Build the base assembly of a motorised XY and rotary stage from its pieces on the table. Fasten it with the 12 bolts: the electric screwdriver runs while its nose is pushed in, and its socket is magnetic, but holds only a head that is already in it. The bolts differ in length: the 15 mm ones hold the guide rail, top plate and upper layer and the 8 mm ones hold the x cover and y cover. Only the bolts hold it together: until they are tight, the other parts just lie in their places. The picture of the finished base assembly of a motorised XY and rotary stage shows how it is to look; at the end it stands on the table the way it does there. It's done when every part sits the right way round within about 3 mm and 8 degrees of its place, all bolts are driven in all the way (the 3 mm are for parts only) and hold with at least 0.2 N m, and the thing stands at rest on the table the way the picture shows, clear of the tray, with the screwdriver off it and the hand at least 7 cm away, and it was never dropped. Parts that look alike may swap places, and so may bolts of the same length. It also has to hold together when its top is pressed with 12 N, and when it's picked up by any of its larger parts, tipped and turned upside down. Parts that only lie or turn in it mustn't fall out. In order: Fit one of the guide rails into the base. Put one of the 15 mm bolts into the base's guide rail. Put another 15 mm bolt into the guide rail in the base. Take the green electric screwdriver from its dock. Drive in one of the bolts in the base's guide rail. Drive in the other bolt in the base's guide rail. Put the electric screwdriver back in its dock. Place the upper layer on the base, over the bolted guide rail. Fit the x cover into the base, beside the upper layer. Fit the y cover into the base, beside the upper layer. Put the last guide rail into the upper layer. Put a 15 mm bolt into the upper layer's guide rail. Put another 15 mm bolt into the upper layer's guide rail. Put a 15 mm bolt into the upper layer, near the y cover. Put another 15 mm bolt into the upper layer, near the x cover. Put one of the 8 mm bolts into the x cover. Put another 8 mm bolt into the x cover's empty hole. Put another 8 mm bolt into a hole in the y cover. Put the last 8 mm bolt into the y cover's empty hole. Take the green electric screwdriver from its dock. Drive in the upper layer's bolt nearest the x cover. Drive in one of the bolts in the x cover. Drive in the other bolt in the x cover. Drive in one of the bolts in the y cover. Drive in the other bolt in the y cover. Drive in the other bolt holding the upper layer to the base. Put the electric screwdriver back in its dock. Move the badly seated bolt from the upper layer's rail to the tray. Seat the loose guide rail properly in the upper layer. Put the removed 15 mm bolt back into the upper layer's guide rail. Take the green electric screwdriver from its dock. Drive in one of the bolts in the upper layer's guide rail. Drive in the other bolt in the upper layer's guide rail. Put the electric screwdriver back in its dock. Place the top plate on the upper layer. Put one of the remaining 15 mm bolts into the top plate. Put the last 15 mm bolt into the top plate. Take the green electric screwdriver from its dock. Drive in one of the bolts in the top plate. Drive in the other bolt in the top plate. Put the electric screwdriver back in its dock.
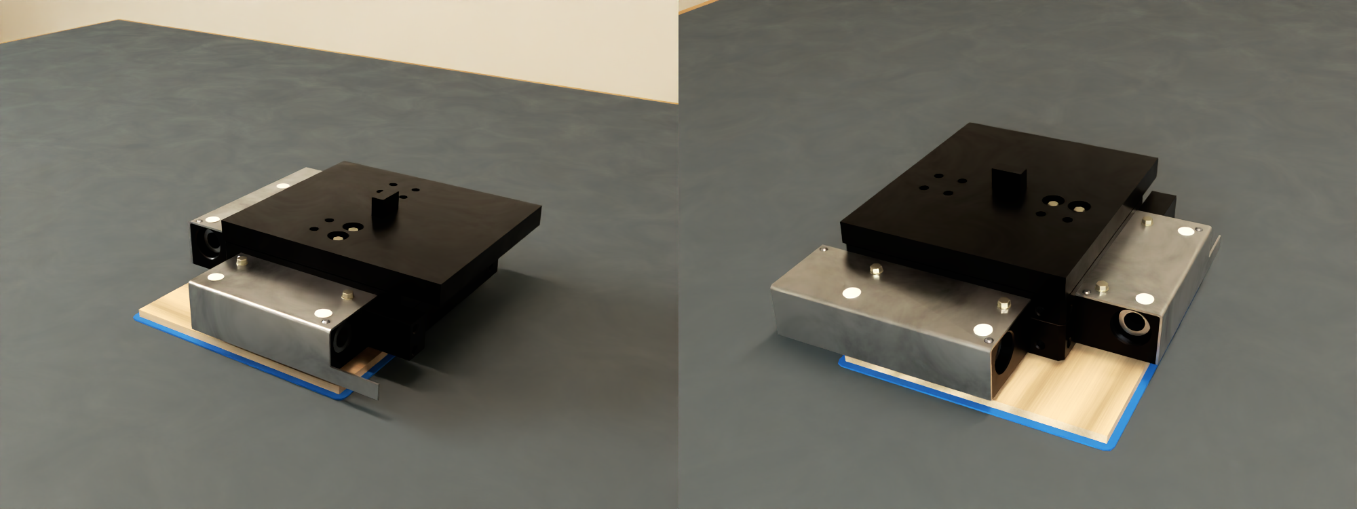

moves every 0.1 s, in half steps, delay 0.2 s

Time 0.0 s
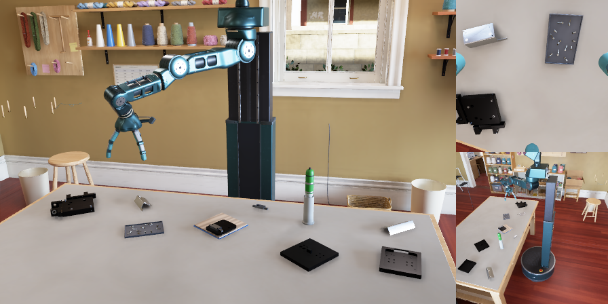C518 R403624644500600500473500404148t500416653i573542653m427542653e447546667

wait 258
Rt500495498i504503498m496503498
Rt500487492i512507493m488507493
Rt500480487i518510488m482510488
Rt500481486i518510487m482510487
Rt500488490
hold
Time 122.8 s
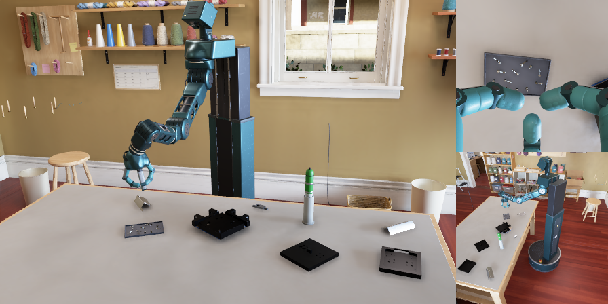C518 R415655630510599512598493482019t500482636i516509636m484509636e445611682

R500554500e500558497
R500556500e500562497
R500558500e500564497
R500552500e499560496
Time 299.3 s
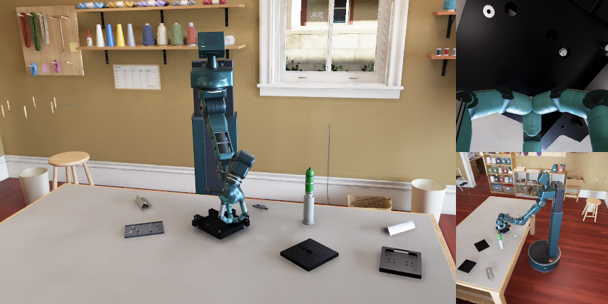C518 R499688618500600500574500568000t500491636i507504637m493504637e497660687

R500506502502500500500i498498499
Ri498498499
R500504500i498498499
R500498500
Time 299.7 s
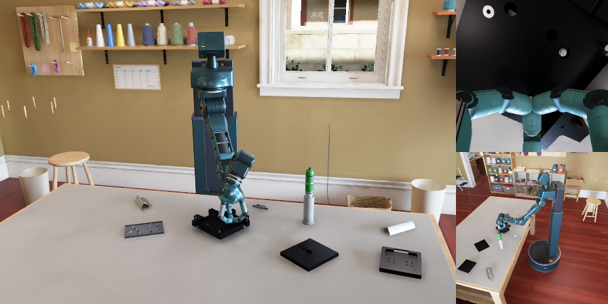C518 R499688618500600500574500568000t500491636i507504637m493504637e497660687

R500496500i498498498
Ri498498498
Ri498498498
Ri498498498
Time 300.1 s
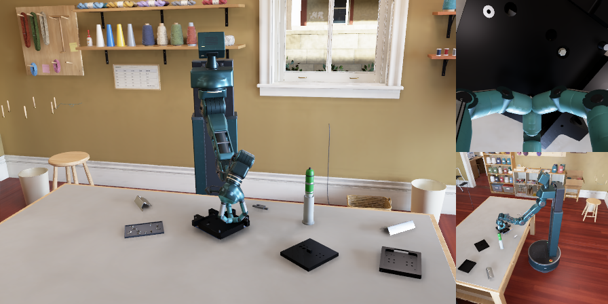C518 R499688618500600500574500568000t500491636i507504637m493504637e497660686

R498498500i498498498
Ri498498498
Ri498498498
Ri498498498
Ri498498498
Ri498498498
R500504500i498498498
R500508500i498498498
Ri498498498
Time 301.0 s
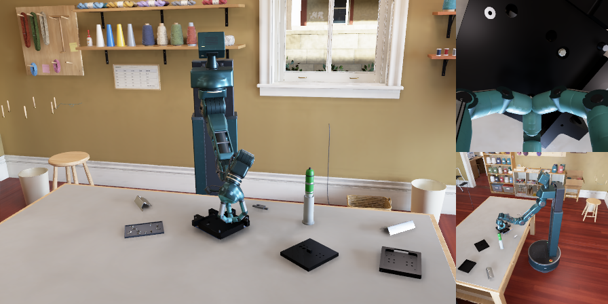C518 R499687618500600500574500568000t500491636i507504637m493504637e497660686

Ri498498499
Ri498498499
Ri498498498
Ri498498498
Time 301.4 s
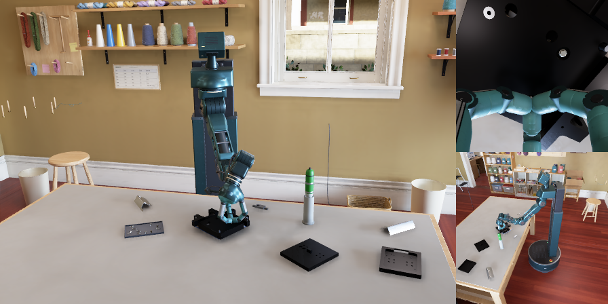C518 R499688618500600500574500568000t500491636i507504637m493504637e497660686

R500504500i498498498
R500506500i498498499
R500508500i498498499
Ri498498499
Ri498498498
Ri498498498
Ri498498498
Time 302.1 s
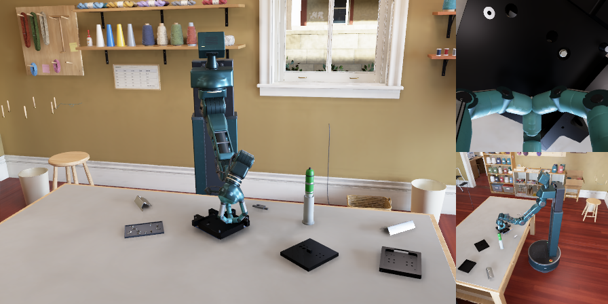C518 R499688618500600500574500568000t500491636i507504637m493504637e497660686

Ri498498499
Ri498498499
Ri498498499
R500500500
R500494502
R500488500i498498498
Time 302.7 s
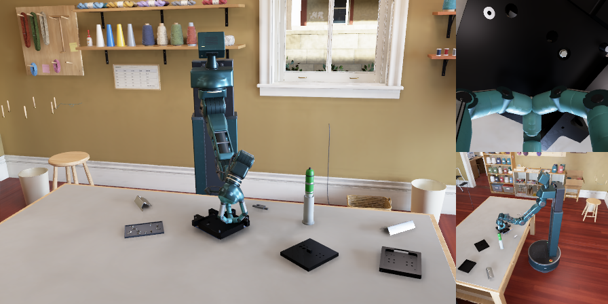C518 R499688618500600500574500568000t500491636i507504637m493504637e497660686

R500482500i498498498
R500486500i498498498
Ri498498498
Ri498498498
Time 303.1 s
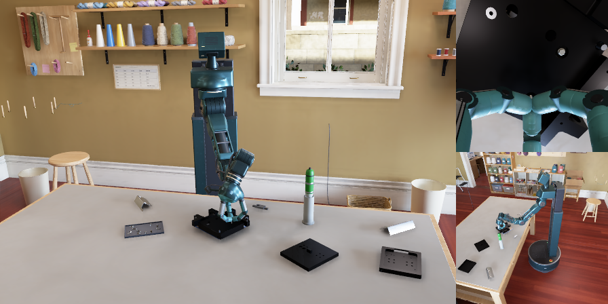C518 R499686618500600500574500568000t500491636i507504637m493504637e497659686

Ri498498498
Ri498498498
Ri498498498
Ri498498498
Ri498498498
Ri498498498
Ri498498498
Ri498498498
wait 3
R500502500
R500506500
R500510500
R500512500
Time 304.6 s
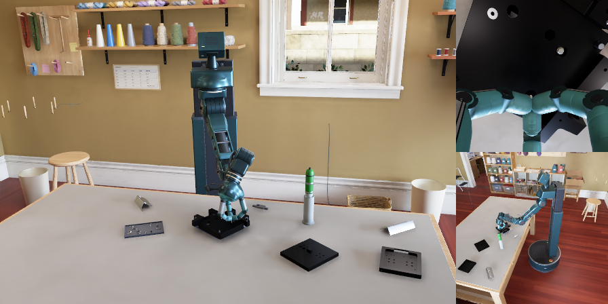C518 R499686618500600500574500568000t500491636i507504637m493504637e497659686

R500508500
hold
R500500500m502498499
Rm502498499
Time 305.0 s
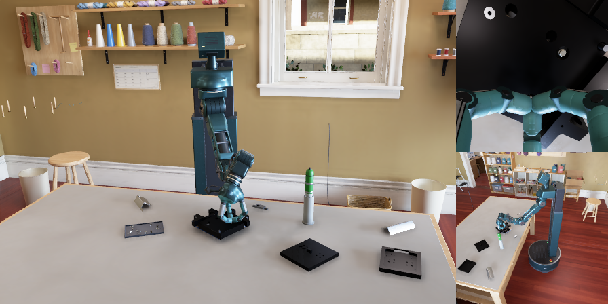C518 R499688618500600500574500568000t500491636i507504637m493504637e497660686

Rm502498499
Rm502498499
R500502500m502498499
R500504500m502498499
R500504500m502498499
Rm502498499
Rm502498499
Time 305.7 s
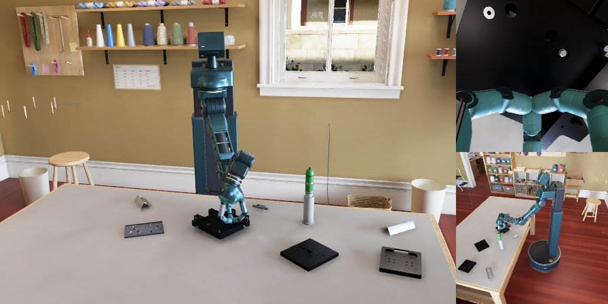C518 R499688618500600500574500568000t500491636i507504637m493504637e497660686

Rm502498499
Rm502498499
R500504500m502498499
R500506500m502498499
Rm502498499
Ri498498499m502498499
Ri498498499m502498499
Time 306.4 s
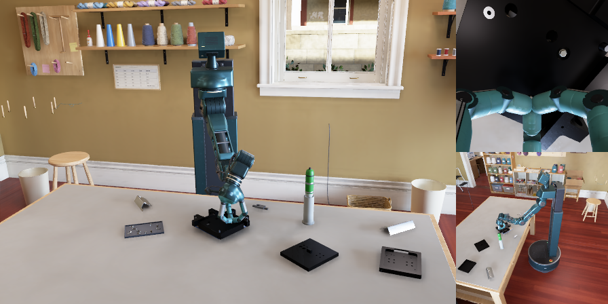C518 R499688618500600500574500568000t500491636i507504637m493504637e497660686

Ri498498499m502498499
Ri498498498m502498499
R500508500i498498498m502498499
Ri498498498m501498499
Ri498498499
Ri498498499
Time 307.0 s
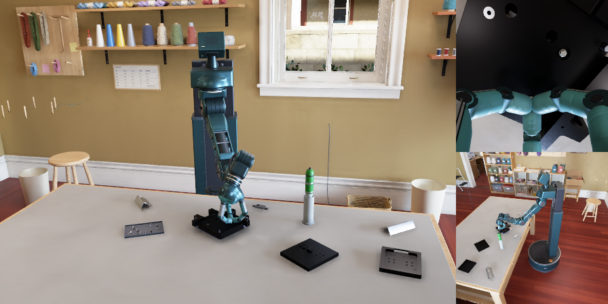C518 R499688618500600500574500568000t500491636i507504637m493504637e497660686

Ri498498499
Ri498498499
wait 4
R500504500
R500498502
R502496500i498498498
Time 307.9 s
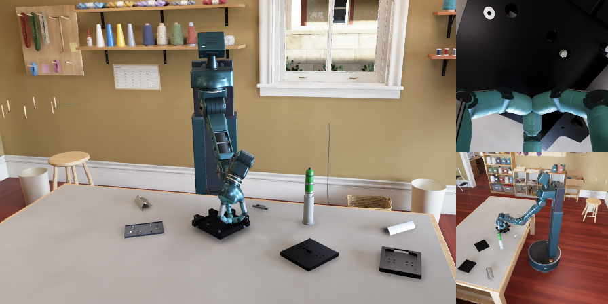C518 R499688618500600500574500568000t500491636i507504637m493504637e497660686

R500496500i498498498
R500496500i498498498
hold
hold
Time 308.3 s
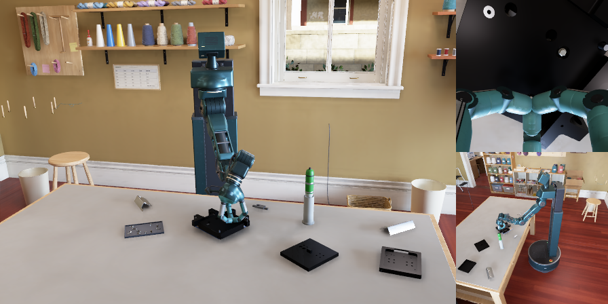C518 R499688618500600500574500568000t500491636i507504637m493504637e497660686

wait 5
R500504500
R500508500
hold
Ri498498499
